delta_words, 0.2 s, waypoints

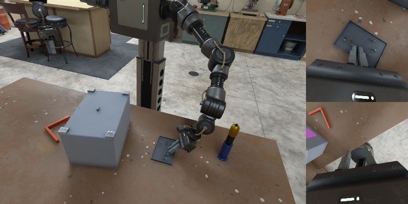R -567 394 1005, 13 97 -20, -73 23 64, 39. L 121 659 539, -62 79 -4, -5 1 100, 7. Base. Camera 678, 3 58 81, 100 -5 0

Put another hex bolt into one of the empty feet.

R right 0 L right 0 close 7 B500500500
